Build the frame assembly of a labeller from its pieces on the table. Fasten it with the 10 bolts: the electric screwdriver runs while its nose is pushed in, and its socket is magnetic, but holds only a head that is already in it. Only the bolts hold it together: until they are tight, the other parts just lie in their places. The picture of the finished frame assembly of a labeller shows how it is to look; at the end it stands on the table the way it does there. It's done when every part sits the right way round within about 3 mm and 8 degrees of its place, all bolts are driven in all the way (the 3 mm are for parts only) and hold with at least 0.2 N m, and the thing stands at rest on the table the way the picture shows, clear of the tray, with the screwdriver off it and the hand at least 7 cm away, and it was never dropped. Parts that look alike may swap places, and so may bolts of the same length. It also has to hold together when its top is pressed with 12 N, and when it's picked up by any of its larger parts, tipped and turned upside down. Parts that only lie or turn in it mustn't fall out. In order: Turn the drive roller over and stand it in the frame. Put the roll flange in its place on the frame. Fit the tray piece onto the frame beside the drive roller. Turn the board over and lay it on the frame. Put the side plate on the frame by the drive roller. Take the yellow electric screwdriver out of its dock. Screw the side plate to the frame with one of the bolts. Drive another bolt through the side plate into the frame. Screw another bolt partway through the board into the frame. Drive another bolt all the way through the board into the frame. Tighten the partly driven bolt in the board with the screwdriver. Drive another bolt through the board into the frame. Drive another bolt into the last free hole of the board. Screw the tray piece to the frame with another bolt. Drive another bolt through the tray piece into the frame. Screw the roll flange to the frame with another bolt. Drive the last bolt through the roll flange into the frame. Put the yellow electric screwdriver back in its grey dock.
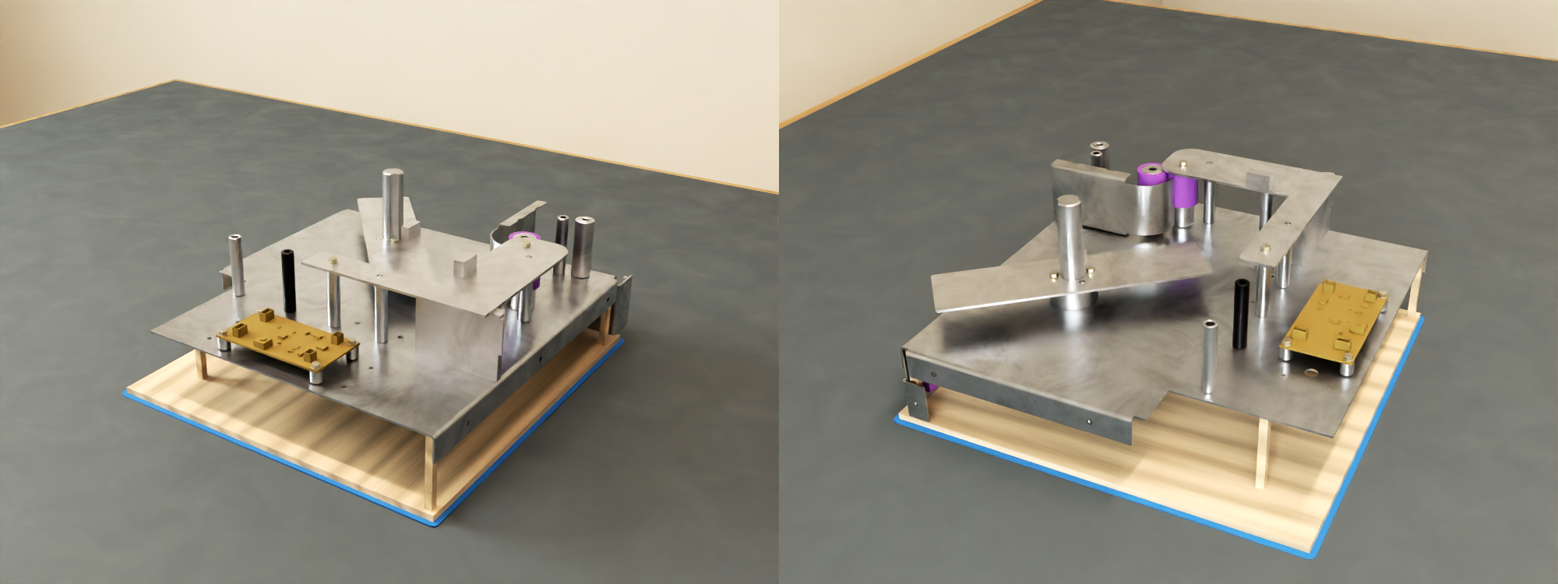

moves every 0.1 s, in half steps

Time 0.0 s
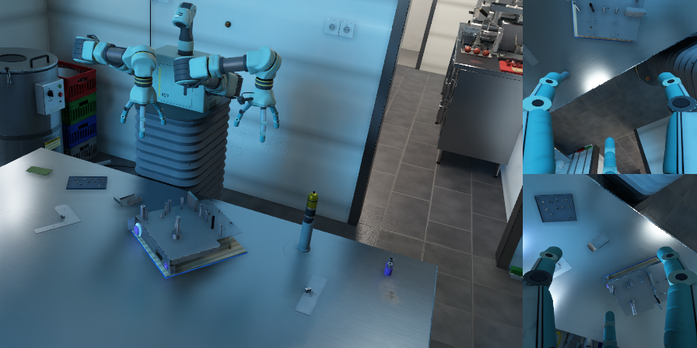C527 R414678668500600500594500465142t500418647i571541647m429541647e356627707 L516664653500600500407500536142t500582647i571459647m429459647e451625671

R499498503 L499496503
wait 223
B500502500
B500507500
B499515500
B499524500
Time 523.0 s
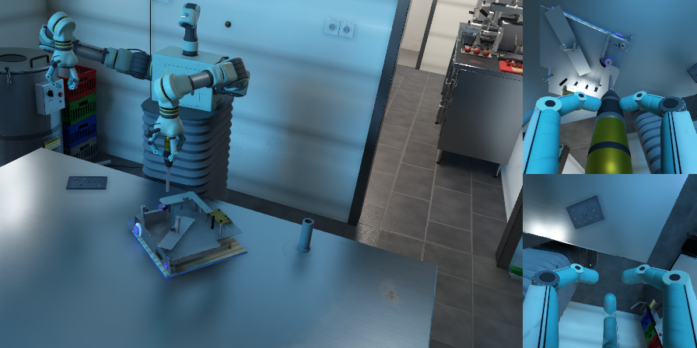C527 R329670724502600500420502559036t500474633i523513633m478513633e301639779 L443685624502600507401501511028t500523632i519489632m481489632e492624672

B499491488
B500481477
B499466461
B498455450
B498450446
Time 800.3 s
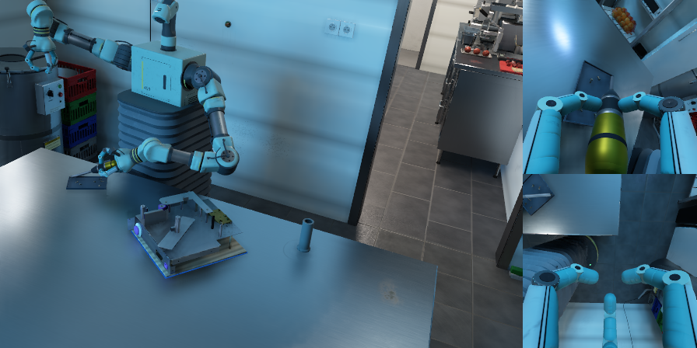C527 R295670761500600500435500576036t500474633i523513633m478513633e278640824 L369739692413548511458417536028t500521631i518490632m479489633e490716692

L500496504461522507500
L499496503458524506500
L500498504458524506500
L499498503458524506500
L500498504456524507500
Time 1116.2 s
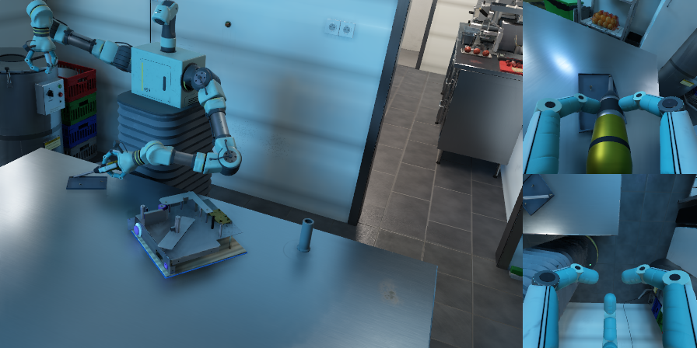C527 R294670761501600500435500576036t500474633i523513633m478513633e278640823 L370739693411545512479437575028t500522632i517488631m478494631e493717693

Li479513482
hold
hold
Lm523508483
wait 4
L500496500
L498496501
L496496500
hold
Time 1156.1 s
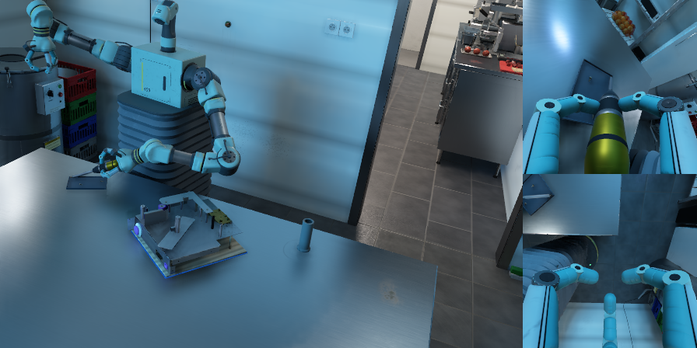C527 R294670761501600500435500576036t500474633i523513633m478513633e278640823 L370739693412546510459415532028t500522632i517486631m478492631e492717692

L498496501
L496496502
L496496502
L496496500
L503496501
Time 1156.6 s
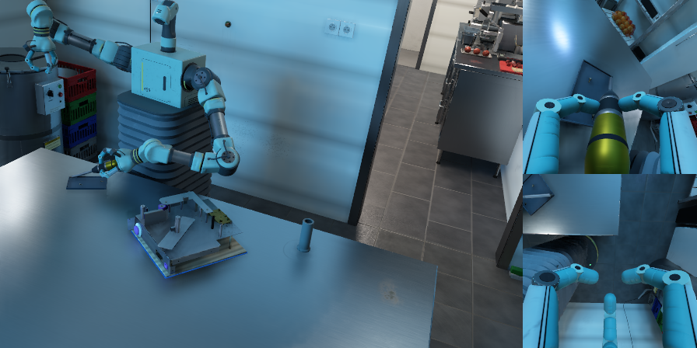C527 R294670761501600500435500576036t500474633i523513633m478513633e278640823 L369739693412546510459415532028t500522632i517486631m478492631e491717692

hold
hold
hold
hold
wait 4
Li479513482
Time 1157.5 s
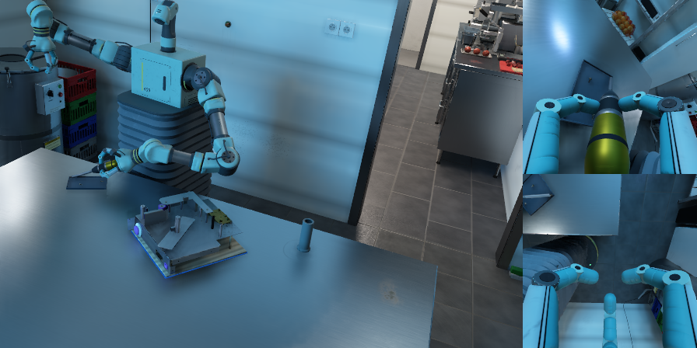C527 R294670761501600500435500576036t500474633i523513633m478513633e278640823 L369739693412546511459415532028t500522632i517486631m478492631e491717692

L501496502t499487492
L499496503498500501500
L499496503488506502500
L499496503475512504500
L501498502464520505500
L501498502460522505500
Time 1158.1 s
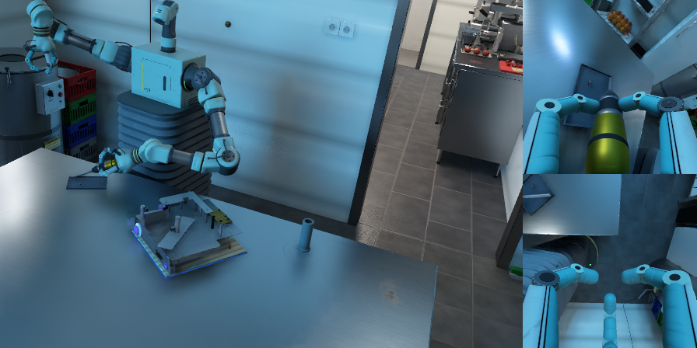C527 R295670761501600500435500576036t500474633i523513633m478513633e278640823 L369739693412546510464419547028t500522632i517486631m478492631e491716691

L501498502458524506500
L499498503456524507500
L499498503456524507500
L500498504458522506500
L500498504458522506500
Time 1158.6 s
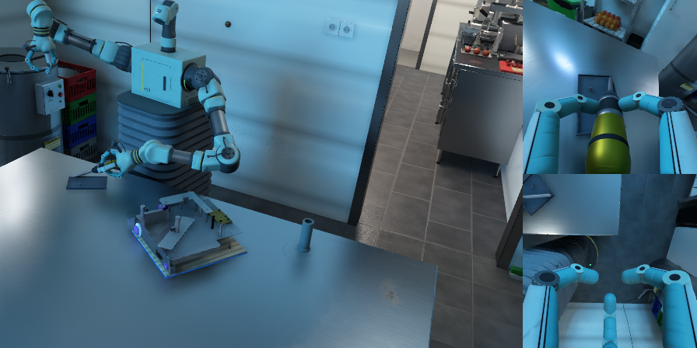C527 R295670761501600500435500576036t500474633i523513633m478513633e278640823 L369739693411545511477437574028t500522632i517486631m478492631e491712688

L500498504458524506500
L501498502456524507500
L501498502458524506500
L501498502458524506500m525510480
L502496504458524506500
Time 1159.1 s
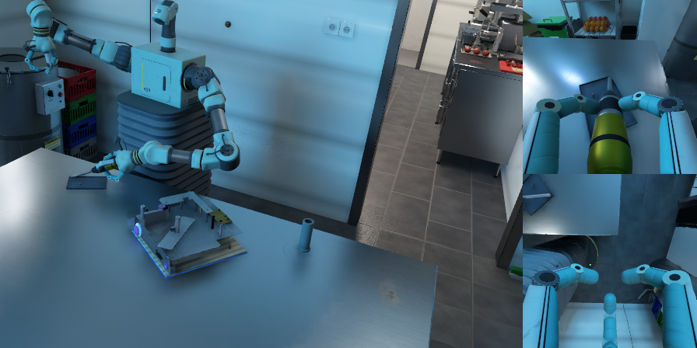C527 R294670761501600500435500576036t500474633i523513633m478513633e278640823 L369739694411544512494463593028t500522633i516486631m478493631e491708685

L502496504458524506500
L504496503458524506500
L504498503458524506500
L504498503458524506500m525509480
L502498504458524506500e491472482
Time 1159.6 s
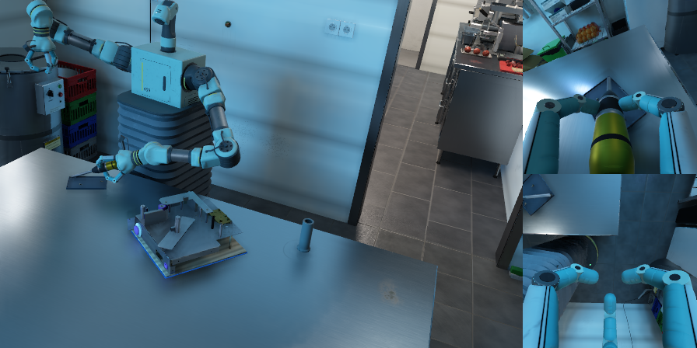C527 R294670761501600500435500576036t500474633i523513633m478513633e278640823 L369739694411544514510490599028t500522633i516486631m478493631e491703682

L502496504458522506500i480513483e490472481
L502496504458522506500
L502498504458524506500
L504496503469518505500t499486491
L505496502
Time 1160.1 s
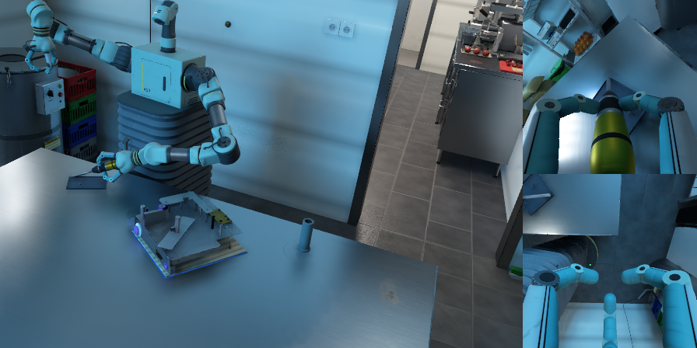C527 R294670761501600500435500576036t500474633i523513633m478513633e278640823 L369739694411544515526522594028t500522633i517487631m478493631e490698679

L510496502
L513496500499502498500
L515494499
L515494499
L513490500502498499500
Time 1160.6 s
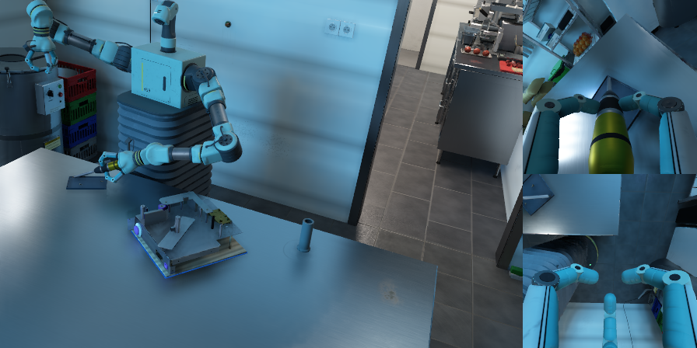C527 R294670761501600500435500576036t500474633i523513633m478513633e278640823 L371739693412544515527522594028t500522633i517487631m478493631e491695679

L512484501506496499500
L510484502519488497500
L511486499536480495500
L511490499553472493500m525509481
L512490496561466491500
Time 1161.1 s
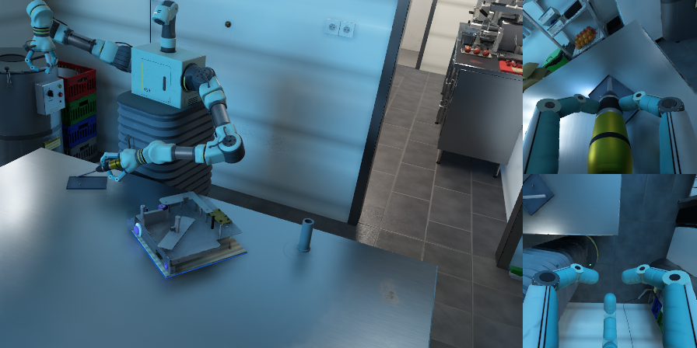C527 R294670761501600500435500576036t500474633i523513633m478513633e278640823 L373737693411544514516501599028t500522633i517487631m478493631e494697680

L510490497565464491500
L510490497565464491500
L508492498559468492500
L506492499546474494500
L504494500529484496500
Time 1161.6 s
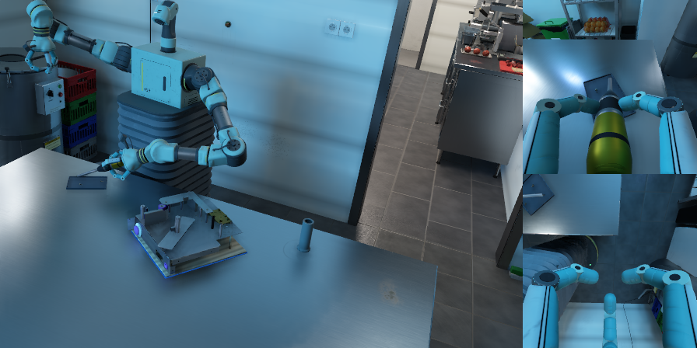C527 R294670761501600500435500576036t500474633i523513633m478513633e278640823 L375736692411544512492459591028t500522633i517487631m479493631e497702684

hold
hold
Lt499486490
Li480513483
hold
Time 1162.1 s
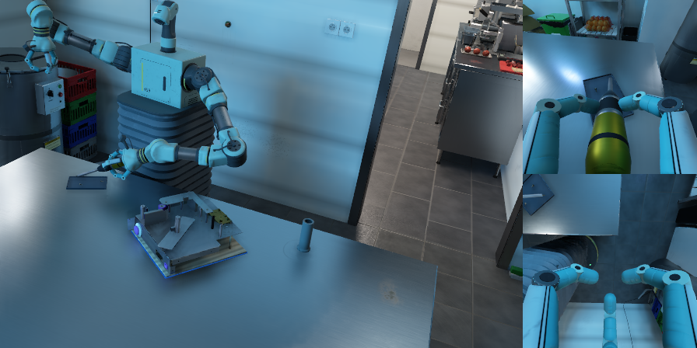C527 R294670761501600500435500576036t500474633i523513633m478513633e278640823 L375736692411544512490456589028t500522633i517487631m479492631e497703685

hold
hold
hold
hold
hold
hold
Lm524510481
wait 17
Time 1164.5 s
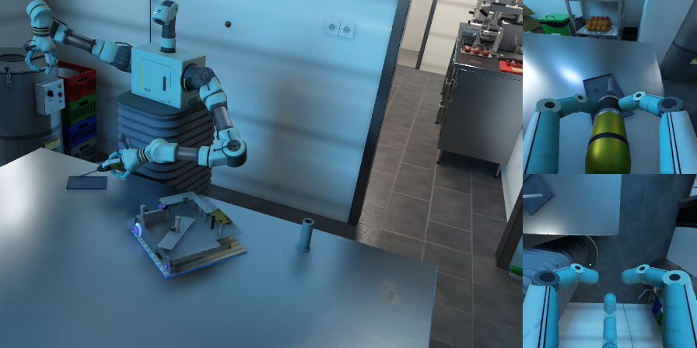C527 R294670761501600500435500576036t500474633i523513633m478513633e278640823 L375736692411544512490456589028t500522632i517487631m479492631e497703685

hold
hold
hold
hold
hold
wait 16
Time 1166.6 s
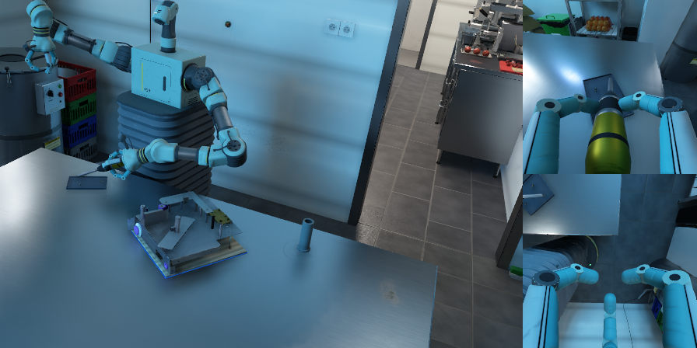C527 R294670761501600500435500576036t500474633i523513633m478513633e278640823 L375736692411544512490456589028t500522632i517487631m479492631e497703685

Lm524511481
hold
L499486503500500496500
L495470503499500489500
L495446494498498479500t499485490
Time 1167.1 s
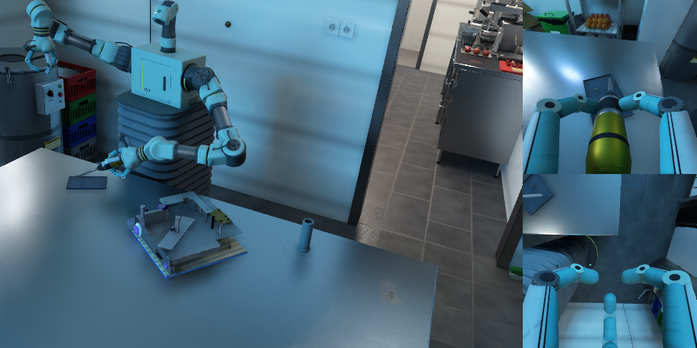C527 R295670761501600500435500576036t500474633i523513633m478513633e278640823 L374734692413548512488457589028t500522632i517487631m478493631e497702684

L502428478499494469500
L523420454503490462500
L545424431509486461500
L561430414512484462500e512398471
L567434404513482464500
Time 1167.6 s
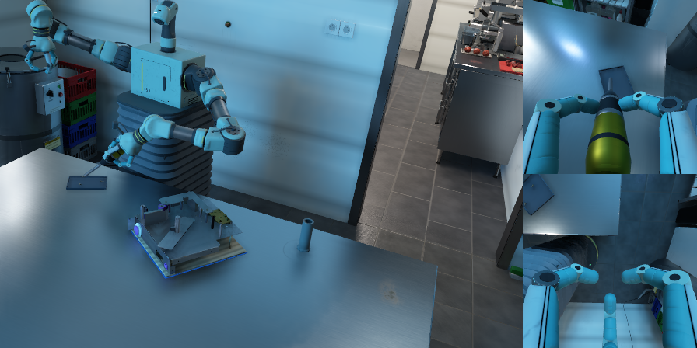C527 R294670761501600500435500576036t500474633i523513633m478513633e278640823 L381720679428568508470458586028t500522632i517487631m478493631e494686676

L569436403513480464500
L570438400513478464500
L570438400511476465500
L569436398509476466500
L570436400508476464500
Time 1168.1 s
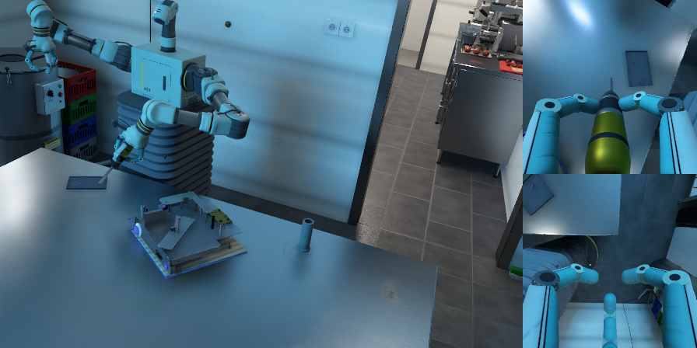C527 R294670761501600500435500576036t500474633i523513633m478513633e278640823 L396708658446584504446462575028t500522632i517487631m479493631e496670674

L570438400506476465500
L568438401506474465500
L568440401504474464500
L568440401502474465500
L570440400502474465500
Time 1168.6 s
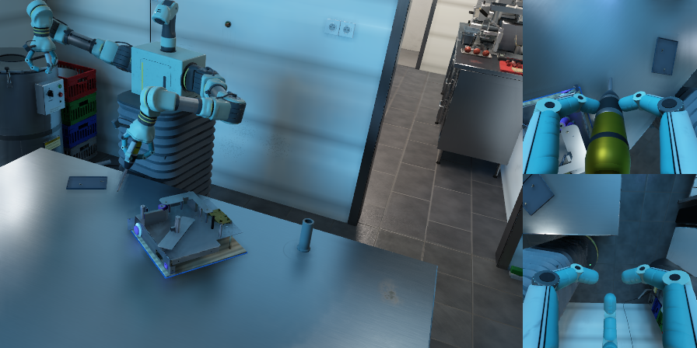C527 R295670761500600500435500576036t500474633i523513633m478513633e278640824 L411696637468595500426475562028t500522632i517487631m479493631e491655671

L570442400499472464500
L570446398499472464500m523510482
L569456398498472465500
L570468400496472466500
L558482417494476471500
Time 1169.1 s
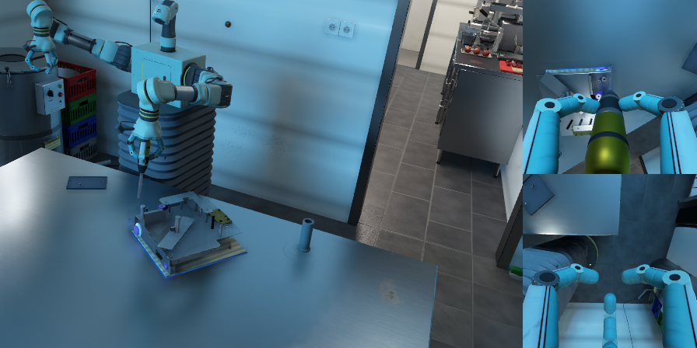C527 R295670761500600500435500576036t500474633i523513633m478513633e278640824 L426688615492600497411495546028t500522632i517487631m479493631e478642670

L544492438495482478500
L527496465496490484500
hold
hold
L503496501497500499500
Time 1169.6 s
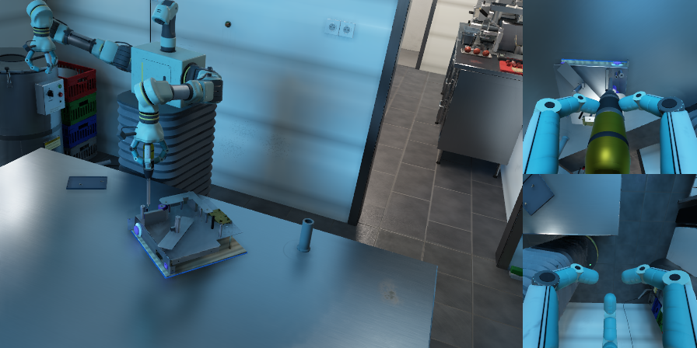C527 R295670761501600500435500576036t500474633i523513633m478513633e278640824 L431687609501600495408503540028t500522632i517487631m479493631e471639669

hold
hold
hold
hold
hold
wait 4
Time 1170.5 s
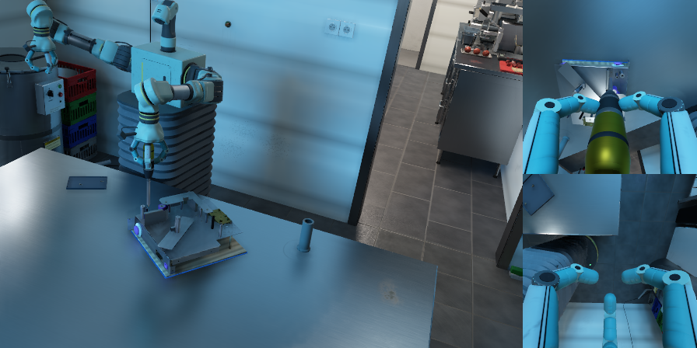C527 R295670761501600500435500576036t500474633i523513633m478513633e278640824 L431687609501600494408503540028t500522632i517487631m479493631e471639669

hold
hold
Li481514483
hold
hold
Li480513483
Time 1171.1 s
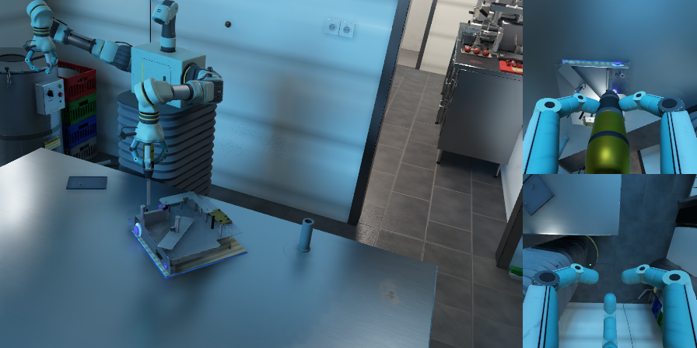C527 R295670761501600500435500576036t500474633i523513633m478513633e278640824 L431687608501600494408503540028t500522633i517487631m479493631e471639669

hold
hold
hold
hold
hold
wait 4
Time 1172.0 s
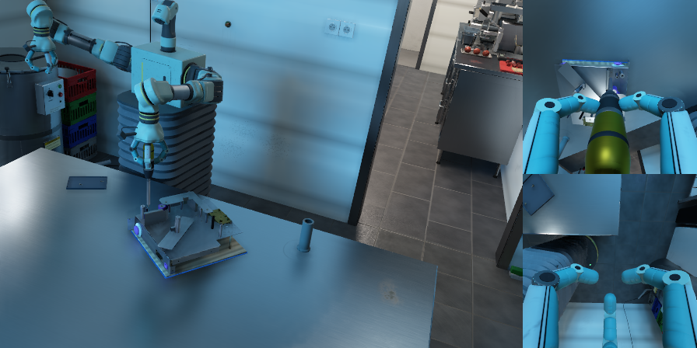C527 R295670761501600500435500576036t500474633i523513633m478513633e278640824 L431687608501600494408503540028t500522633i517487631m479493631e471639669

hold
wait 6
Lm522510483
hold
hold
hold
